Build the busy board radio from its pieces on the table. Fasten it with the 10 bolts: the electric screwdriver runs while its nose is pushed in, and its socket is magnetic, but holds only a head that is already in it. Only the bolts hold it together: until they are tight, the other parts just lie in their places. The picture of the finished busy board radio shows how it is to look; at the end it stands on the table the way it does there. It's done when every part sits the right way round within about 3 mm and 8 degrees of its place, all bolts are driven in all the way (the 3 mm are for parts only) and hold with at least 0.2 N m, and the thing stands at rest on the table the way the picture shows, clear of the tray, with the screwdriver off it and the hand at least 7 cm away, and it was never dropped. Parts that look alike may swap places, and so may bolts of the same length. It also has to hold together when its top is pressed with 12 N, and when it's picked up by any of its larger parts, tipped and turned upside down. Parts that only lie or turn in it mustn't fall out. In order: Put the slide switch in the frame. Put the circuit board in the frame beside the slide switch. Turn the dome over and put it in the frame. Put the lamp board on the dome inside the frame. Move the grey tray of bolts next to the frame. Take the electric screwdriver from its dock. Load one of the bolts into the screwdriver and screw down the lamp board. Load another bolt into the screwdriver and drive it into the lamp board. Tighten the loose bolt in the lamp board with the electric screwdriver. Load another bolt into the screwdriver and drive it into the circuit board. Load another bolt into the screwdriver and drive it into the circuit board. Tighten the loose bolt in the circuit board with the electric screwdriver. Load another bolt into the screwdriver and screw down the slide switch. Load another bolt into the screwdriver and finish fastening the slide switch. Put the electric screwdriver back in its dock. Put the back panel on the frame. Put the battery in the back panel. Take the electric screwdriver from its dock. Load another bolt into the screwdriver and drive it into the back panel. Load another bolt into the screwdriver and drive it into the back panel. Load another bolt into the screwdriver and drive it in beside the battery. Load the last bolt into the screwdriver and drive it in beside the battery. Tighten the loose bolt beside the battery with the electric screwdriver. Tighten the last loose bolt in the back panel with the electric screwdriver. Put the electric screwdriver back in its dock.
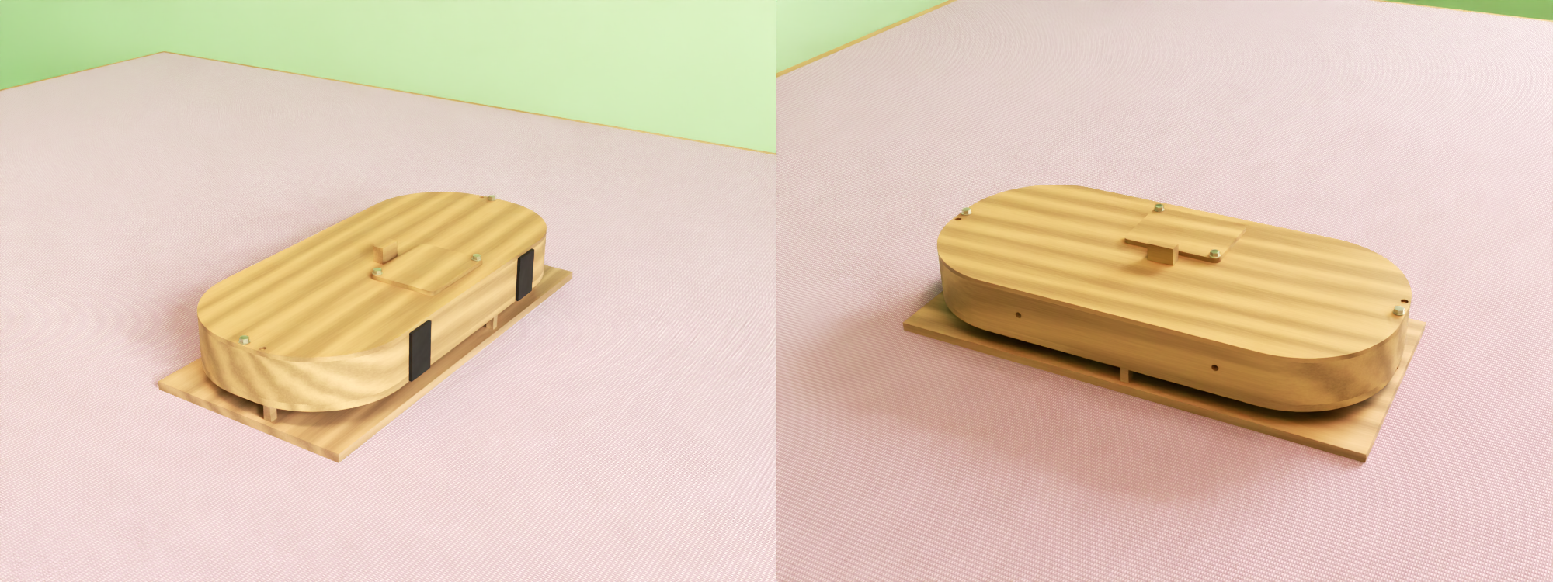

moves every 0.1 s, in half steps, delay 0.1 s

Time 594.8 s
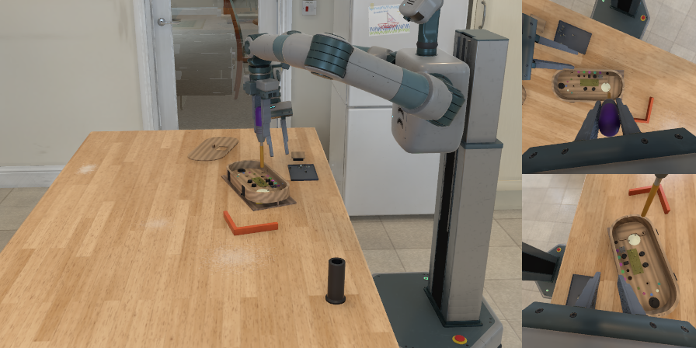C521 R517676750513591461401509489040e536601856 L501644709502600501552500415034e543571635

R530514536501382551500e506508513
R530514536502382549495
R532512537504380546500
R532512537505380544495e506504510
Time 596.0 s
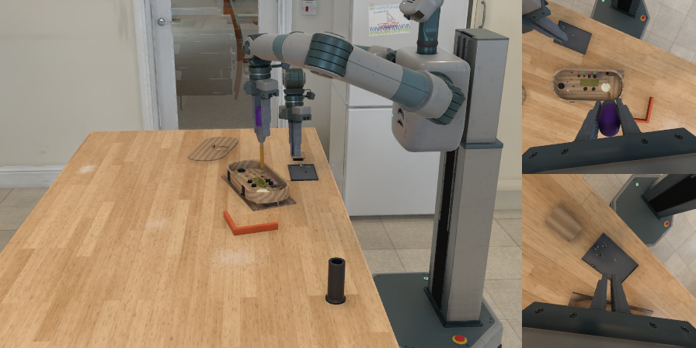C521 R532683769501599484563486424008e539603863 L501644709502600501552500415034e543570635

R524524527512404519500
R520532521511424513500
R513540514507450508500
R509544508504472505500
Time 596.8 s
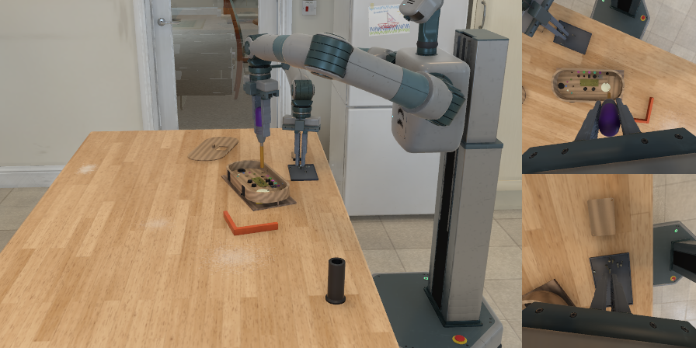C521 R536695774498600491597500474008e539607862 L501645709502600501552500415034e543570635

hold
hold
R501500498
hold
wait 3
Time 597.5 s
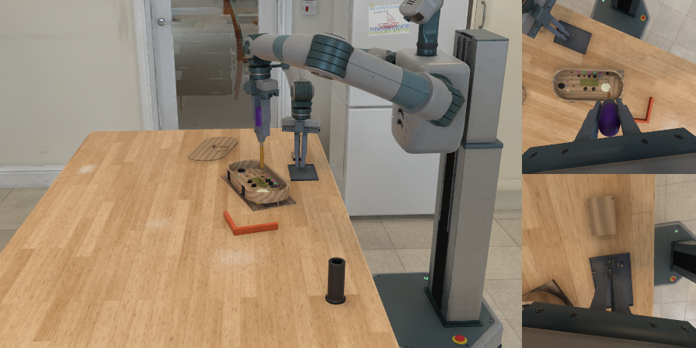C521 R536695774498600491597500475008e539608862 L501644709502600501552500415034e543571635

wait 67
R503500502
R505504503502496501500
R505508503502494501500
hold
R503504499
R503504499
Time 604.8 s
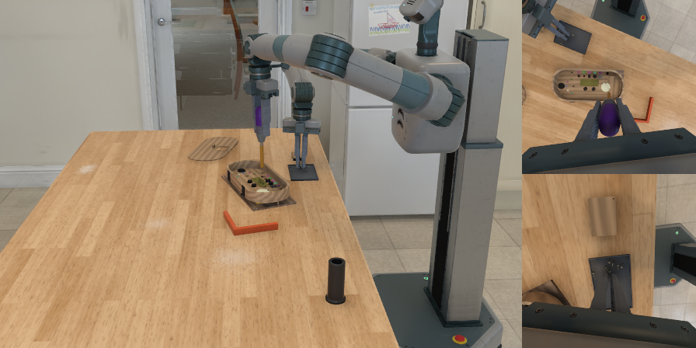C521 R536696774498600491597500477008e539609862 L501644709502600501552500415034e543571635

R503506499
R502506501
R500506500
R500504500
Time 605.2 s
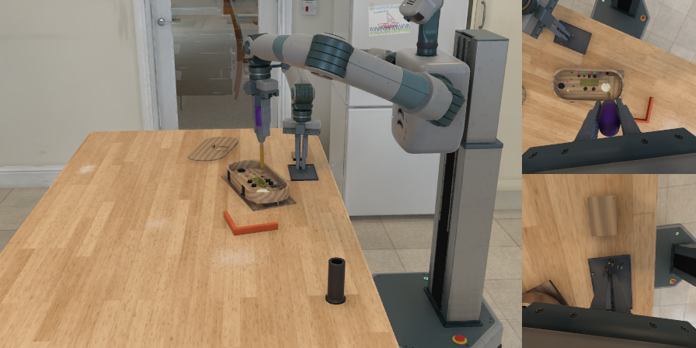C521 R537698774498600492597500477008e538609862 L501644709502600501552500415034e543571635

R503504499
R503504499
R503504499
hold
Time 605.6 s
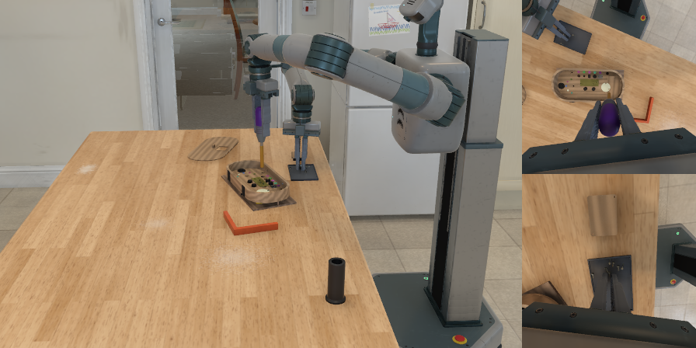C521 R536698774498600492597500477008e538610862 L501644709502600501552500415034e543571635

R503498499
hold
hold
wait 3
R503498499500500500497
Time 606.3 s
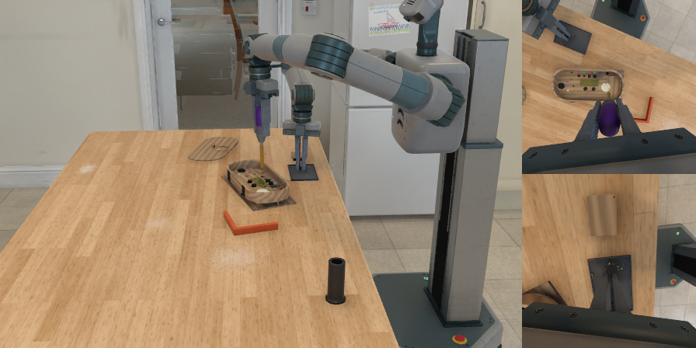C521 R537698774498600492597500477008e538610862 L501644709502600501552500415034e543571635

hold
hold
R502498501500500500497
hold
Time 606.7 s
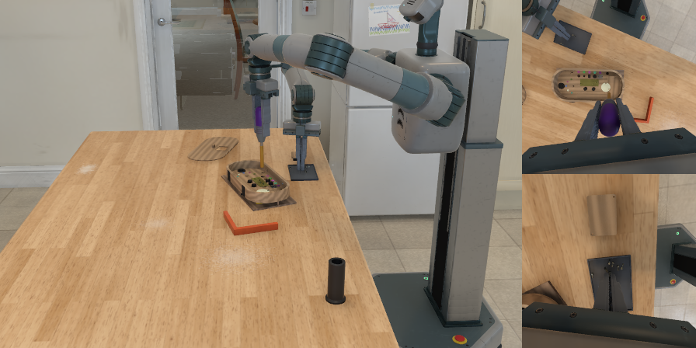C521 R537698774498600492597500477002e538610862 L501644709502600501552500415034e543571635

hold
R501498498499500502507
hold
hold
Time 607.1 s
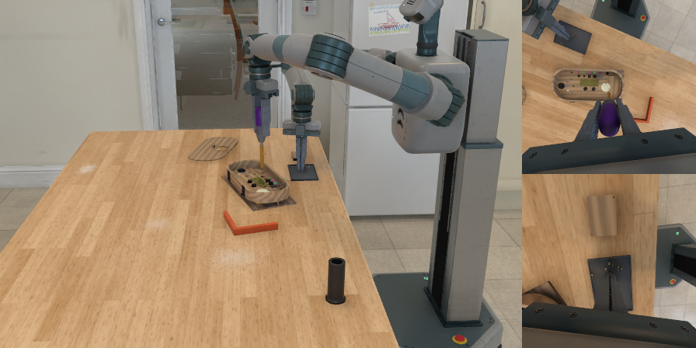C521 R537698774498600491597500477002e538610862 L501644709502600501552500415034e543571635

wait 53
R502496501500500500504 L503496499500500500504
R502488501
R502476501500502500500
R502464501499508497500
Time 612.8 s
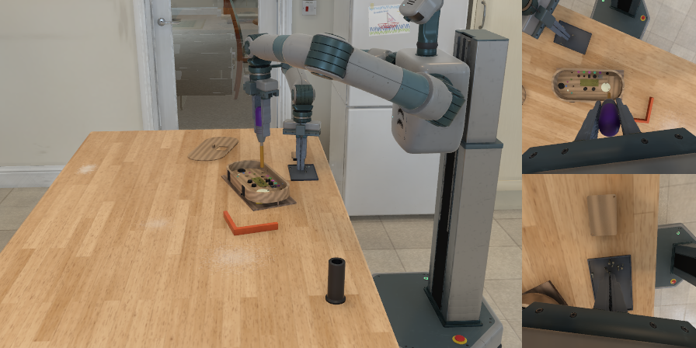C521 R537698774497600491597500477002e539610862 L501644709502600501552500415034e543571635

R501458498494520494500
R502456497490540490500
R502462497484562484500 L507496504502500501500
R500468496479584476500e538506550 L517494514505498503500
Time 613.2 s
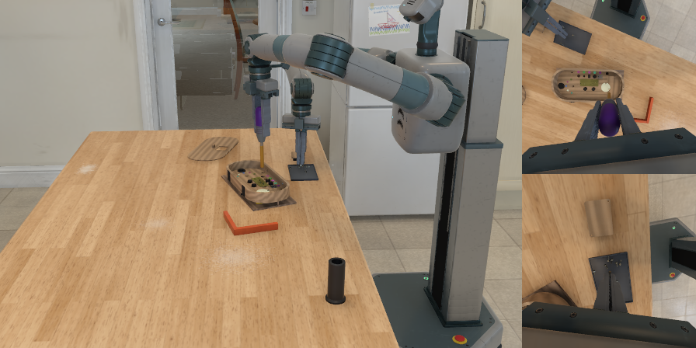C521 R537692774499599489595497468002e540607864 L501644709503600501552500415034e543571635

R499476497476600470500 L533492528511498504500e506500490
R499478495473608462500 L552488546518496505500
R499480495474610457500 L568482562525494505500
R500484496477610452500 L582482574531492506500
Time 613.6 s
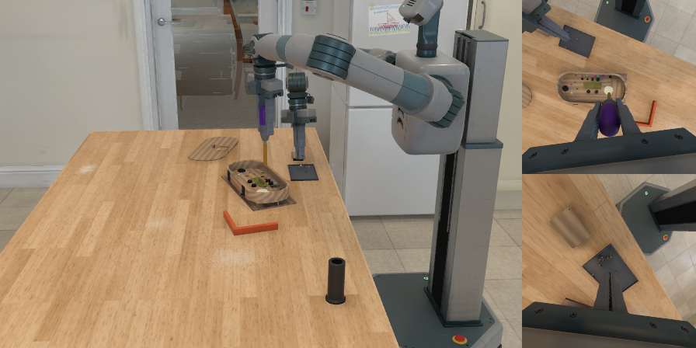C521 R536687773505597475564478427002e547608873 L505644713500600506553505415034e545570633

R499484497478610446500 L589478583534492505500
R498480496481608441500e546522545 L594476590535492506500e515494481
R499482497482606435500 L597474592535492506500
R500480496484602431500 L598474595537492507500
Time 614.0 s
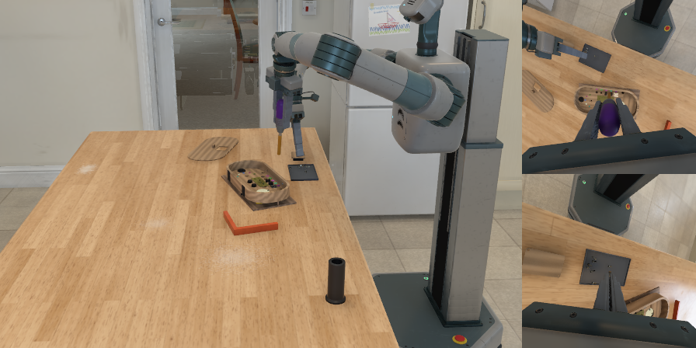C521 R536685773512590457501457410002e555613881 L519641726496597523556522420034e547570629

R498480496487600426500 L594476590535494506500
R498478496489596422500e532512525 L583482584534494505500e501490507
R496478495489588422500 L567496573528496504500
R498480496490578425500 L546512561520496502500
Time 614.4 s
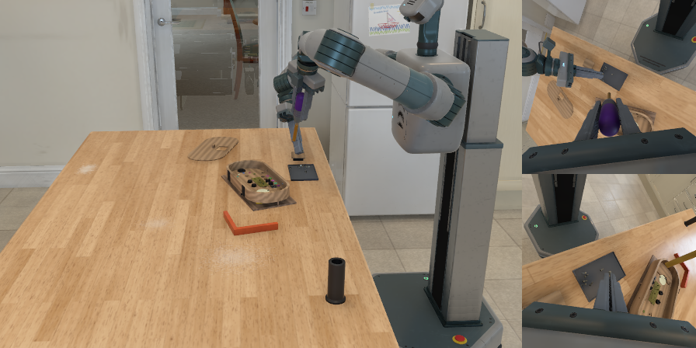C521 R535682773518579442436464432002e562615887 L533638741490591541558539428034e549567629

R498484496493564436500 L527528550513498501500
R498488499495548451500 L509540540
R498492499497532468500 L501544531
R501496498498516483500 L498542524e474518529
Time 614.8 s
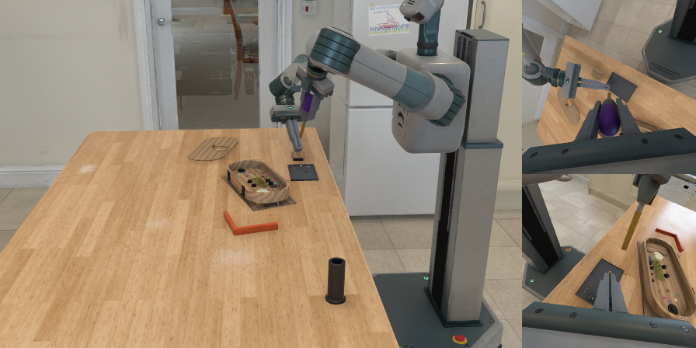C521 R534679772521569430407493465002e566617889 L539642750489586549559546433034e546568634

L498532520
L498524515
L501514510
hold
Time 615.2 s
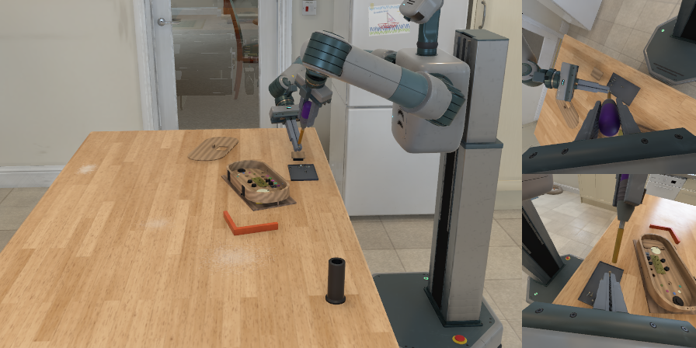C521 R534679772521566428404500472002e567618890 L538648754489586549559546433034e542570638

hold
hold
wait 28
L503498499500500500490
L503500502
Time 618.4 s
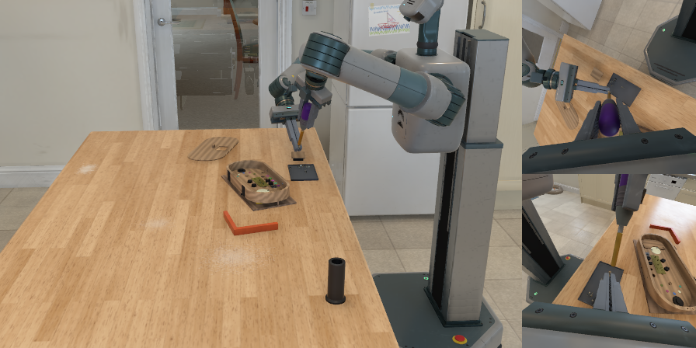C521 R534679772521567428404500472002e567618890 L538649755489586549559546433034e541571639

L504502505
L507506508
L507508511
L506510510
